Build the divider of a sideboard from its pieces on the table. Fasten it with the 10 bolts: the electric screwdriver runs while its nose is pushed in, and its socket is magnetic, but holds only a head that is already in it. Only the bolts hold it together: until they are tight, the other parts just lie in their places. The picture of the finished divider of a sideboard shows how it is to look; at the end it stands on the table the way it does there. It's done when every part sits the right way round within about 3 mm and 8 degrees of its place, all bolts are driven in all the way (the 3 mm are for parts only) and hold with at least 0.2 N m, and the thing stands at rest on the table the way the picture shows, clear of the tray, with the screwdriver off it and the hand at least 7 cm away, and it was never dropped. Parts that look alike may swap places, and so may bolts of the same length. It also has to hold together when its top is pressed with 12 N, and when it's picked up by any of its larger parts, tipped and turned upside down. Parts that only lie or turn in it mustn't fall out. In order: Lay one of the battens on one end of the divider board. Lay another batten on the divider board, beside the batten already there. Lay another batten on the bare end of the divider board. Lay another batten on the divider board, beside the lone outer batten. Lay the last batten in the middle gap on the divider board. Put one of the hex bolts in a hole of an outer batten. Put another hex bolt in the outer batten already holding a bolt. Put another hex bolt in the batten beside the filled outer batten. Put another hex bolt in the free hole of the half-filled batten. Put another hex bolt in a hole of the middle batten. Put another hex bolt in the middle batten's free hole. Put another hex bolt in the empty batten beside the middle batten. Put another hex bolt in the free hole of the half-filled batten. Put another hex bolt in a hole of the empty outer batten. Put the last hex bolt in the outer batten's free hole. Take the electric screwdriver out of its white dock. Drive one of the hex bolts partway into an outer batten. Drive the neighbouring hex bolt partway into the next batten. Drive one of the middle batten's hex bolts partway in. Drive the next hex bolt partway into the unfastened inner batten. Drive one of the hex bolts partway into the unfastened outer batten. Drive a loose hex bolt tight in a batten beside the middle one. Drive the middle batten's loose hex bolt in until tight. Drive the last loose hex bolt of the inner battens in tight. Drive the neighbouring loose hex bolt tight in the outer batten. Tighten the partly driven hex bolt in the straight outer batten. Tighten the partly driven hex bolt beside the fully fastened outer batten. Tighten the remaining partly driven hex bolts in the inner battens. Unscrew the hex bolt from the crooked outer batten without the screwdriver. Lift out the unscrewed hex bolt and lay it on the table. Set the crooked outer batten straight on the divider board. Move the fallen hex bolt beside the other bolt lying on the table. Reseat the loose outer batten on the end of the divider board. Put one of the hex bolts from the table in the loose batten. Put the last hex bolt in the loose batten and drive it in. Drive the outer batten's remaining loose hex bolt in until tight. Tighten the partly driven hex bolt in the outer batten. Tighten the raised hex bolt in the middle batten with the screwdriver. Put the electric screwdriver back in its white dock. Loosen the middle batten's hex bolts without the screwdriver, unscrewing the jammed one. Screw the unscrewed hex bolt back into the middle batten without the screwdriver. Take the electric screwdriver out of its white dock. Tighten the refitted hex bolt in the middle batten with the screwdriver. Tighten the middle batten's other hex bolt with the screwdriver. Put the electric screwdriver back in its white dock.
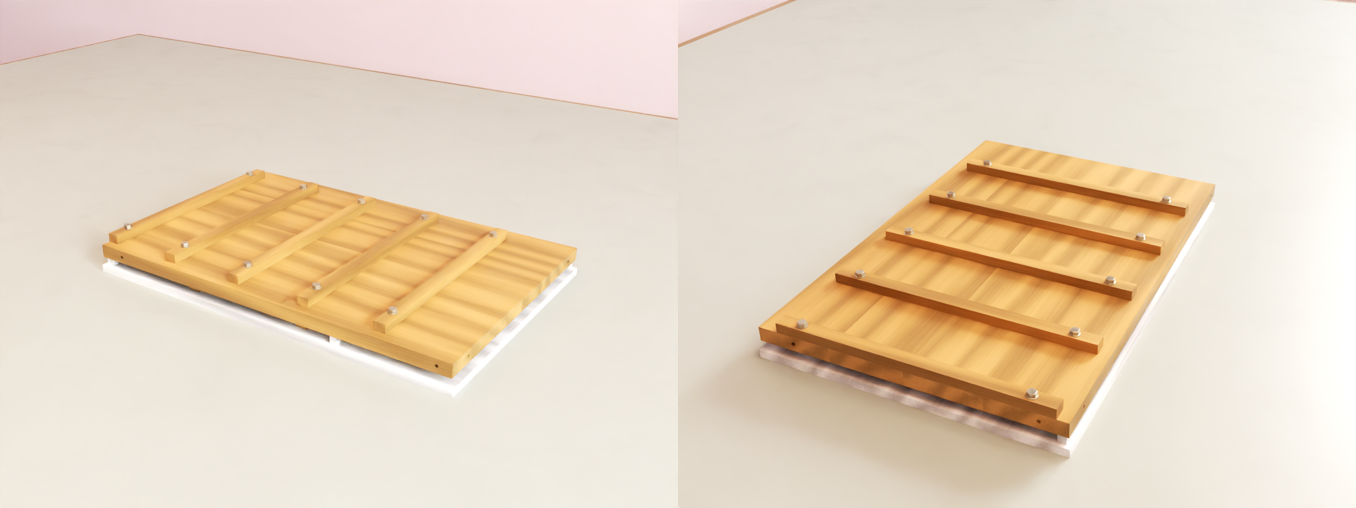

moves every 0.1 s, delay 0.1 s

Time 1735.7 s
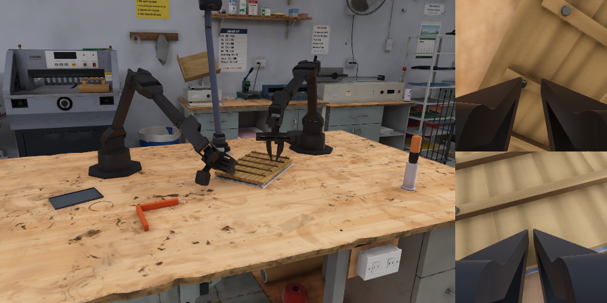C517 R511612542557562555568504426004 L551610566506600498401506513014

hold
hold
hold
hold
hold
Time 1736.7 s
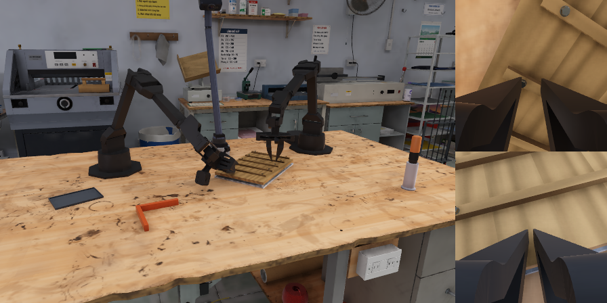C517 R511612542557562555567504426004 L551610566505600498401506513014

L498494498498500502500
L501500499499500501500
L502503500
L503504499
L503504499
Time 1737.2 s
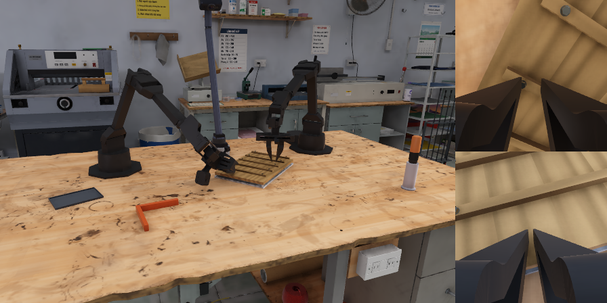C517 R511612542557562555567504426004 L551611566505600498401505513014

L503504498
L503504499499501500500
L503503498
L503503499
L501501498
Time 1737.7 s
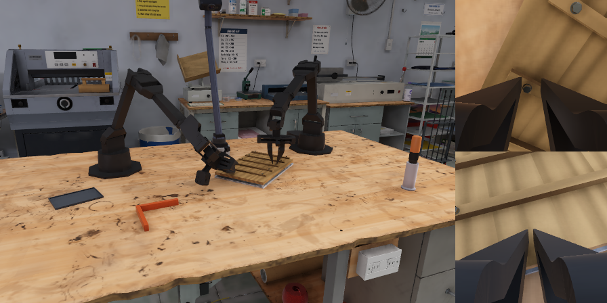C517 R511612542557562555567504426004 L552613566505600498401506514014

L500497497498500501500
L498493496498500502500
hold
L498492497
hold
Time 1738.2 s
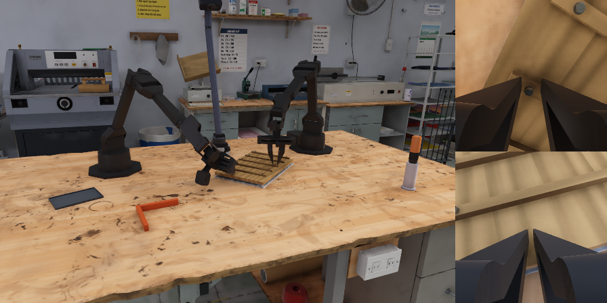C517 R511612542557562555567504426004 L552614566505600498401505514014

hold
hold
hold
L498492497498499502493
hold
